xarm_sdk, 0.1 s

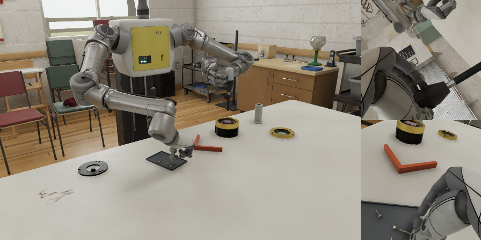R 604 -163 36, -34 5 -94, 7 100 3, 0, tips 18 40 123, 19 62 124, 7 47 80, -11 44 71. L 538 151 288, 98 18 -11, -18 98 3, 27, tips 15 -29 134, 25 -72 135, 7 -73 135, -12 -72 131. Base. Camera 1480 -739 583, -78 52 -35, 56 83 -2
right.set_servo_cartesian([603.9, -162.7, 36.0, 178.2, -20.2, 176.8])
right.set_gripper_position(0)
right.move_thumb(17.9, 40.1, 122.7)
right.move_index(18.8, 62.1, 123.8)
right.move_middle(7.2, 47.3, 80.0)
right.move_ring(-10.6, 43.5, 70.9)
left.set_servo_cartesian([537.6, 151.5, 288.2, 163.0, 83.7, 173.3])
left.set_gripper_position(224)
left.move_thumb(15.0, -28.9, 134.2)
left.move_index(25.1, -72.3, 135.0)
left.move_middle(7.4, -72.5, 134.8)
left.move_ring(-12.2, -71.9, 131.2)
base.move(0.0, 0.0, 0.0)

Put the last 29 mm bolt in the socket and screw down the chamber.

right.set_servo_cartesian([605.1, -172.7, 31.0, 179.4, -17.3, 179.6])
right.move_thumb(17.8, 40.2, 122.6)
right.move_index(18.7, 62.2, 123.6)
right.move_middle(7.1, 47.5, 80.2)
right.move_ring(-10.6, 43.5, 71.0)
left.set_servo_cartesian([537.4, 151.2, 288.3, 163.3, 83.8, 173.5])
left.set_gripper_position(102)
left.move_thumb(11.0, -58.7, 123.3)
left.move_index(23.3, -56.6, 130.0)
left.move_middle(6.3, -65.0, 131.9)
left.move_ring(-12.2, -67.1, 130.0)
base.move(0.0, 0.2, 0.0)
